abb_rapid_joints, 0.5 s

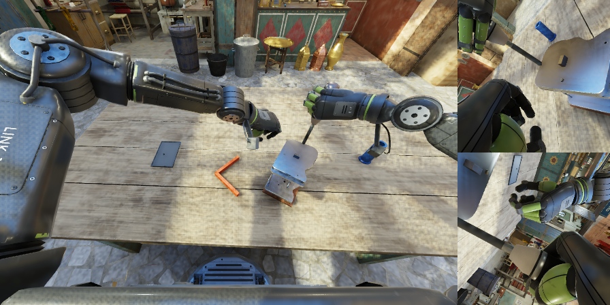R joints 63 78 -57 116 105 -27 -99, 536 -256 293, 94 8 -33, -11 99 -6, 0, tips 16 40 123, 21 47 124, 5 45 122, -12 47 122, -27 48 109. L joints 110 10 -116 94 80 -25 20, 493 -122 180, 25 -6 -97, -28 95 -13, 5, tips 18 -33 107, 18 -61 108, 7 -44 74, -10 -40 66, -21 -39 59. Torso joints 374. Base. Head 0 50. Camera 102 -4 578, 64 0 -77, 0 -100 0
T_ROB_R: MoveAbsJ [62.9,77.9,-57.4,115.8,104.6,-26.7,-99.0], vmax, fine, tool0;
T_ROB_R: g_MoveTo 0.0;
T_ROB_R: Set_thumb [15.6,40.0,123.0];
T_ROB_R: Set_index [20.7,47.3,124.0];
T_ROB_R: Set_middle [4.6,45.4,121.7];
T_ROB_R: Set_ring [-12.2,47.0,121.6];
T_ROB_R: Set_little [-26.9,47.7,108.9];
T_ROB_L: MoveAbsJ [109.5,9.8,-116.4,94.1,80.5,-25.0,20.2], vmax, fine, tool0;
T_ROB_L: g_MoveTo 4.9;
T_ROB_L: Set_thumb [17.6,-32.7,106.7];
T_ROB_L: Set_index [18.0,-61.3,107.8];
T_ROB_L: Set_middle [6.6,-43.8,74.4];
T_ROB_L: Set_ring [-10.0,-40.2,66.0];
T_ROB_L: Set_little [-20.9,-38.7,59.2];
Set_torso [373.8];
Set_base [0.0,0.0,0.0];
Set_head [0.0,50.0];

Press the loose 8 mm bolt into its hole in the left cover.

T_ROB_R: MoveAbsJ [64.4,77.8,-56.9,115.9,104.0,-29.0,-96.7], vmax, fine, tool0;
T_ROB_R: Set_thumb [19.3,68.8,109.0];
T_ROB_R: Set_index [18.8,29.3,115.5];
T_ROB_R: Set_middle [4.7,43.7,120.8];
T_ROB_R: Set_little [-26.8,47.5,108.7];
T_ROB_L: MoveAbsJ [109.6,9.9,-116.4,94.4,80.0,-25.0,20.6], vmax, fine, tool0;
T_ROB_L: g_MoveTo 4.5;
T_ROB_L: Set_thumb [17.6,-33.5,107.1];
T_ROB_L: Set_index [17.9,-61.3,107.8];
T_ROB_L: Set_middle [6.6,-43.9,74.6];
T_ROB_L: Set_ring [-10.1,-40.2,65.3];
T_ROB_L: Set_little [-20.6,-38.6,59.2];
Set_base [-0.1,-0.1,0.0];
